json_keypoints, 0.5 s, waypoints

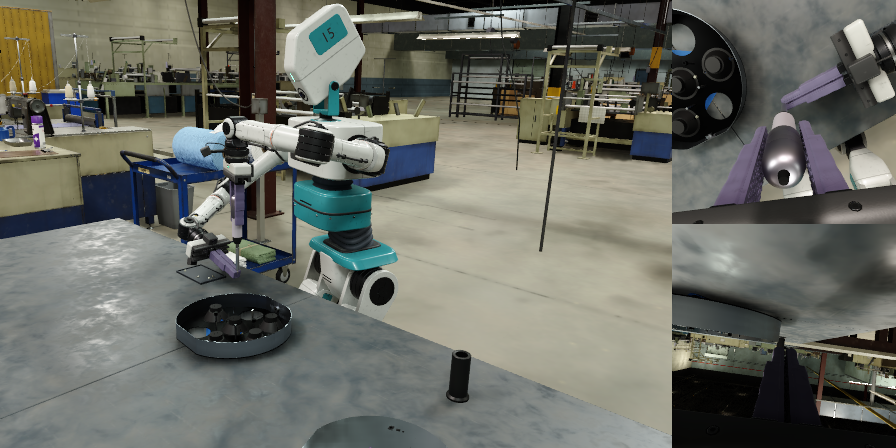R 414 85 833, -27 91 -32, -96 -29 0, 2. L 409 99 1000, 1 0 -100, -10 -100 0, 36. Base. Camera 932 1531 1409, -49 -83 -27, -86 50 3
{"right": {"points": [446.7, -23.7, 871.0, 424.5, 88.4, 832.8, 403.8, 82.2, 832.7]}, "left": {"points": [407.2, 99.1, 1120.2, 406.1, 70.9, 1000.3, 411.4, 126.3, 1000.1]}, "base": [0.0, 0.0, 0.000]}

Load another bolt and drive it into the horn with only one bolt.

{"right": {"points": [446.7, -23.7, 870.9, 434.1, 91.2, 832.8, 394.3, 79.3, 832.7]}, "left": {"points": [407.4, 99.2, 1122.2, 407.7, 88.4, 1002.3, 409.7, 108.8, 1002.2]}, "base": [-0.1, 0.1, 0.000]}
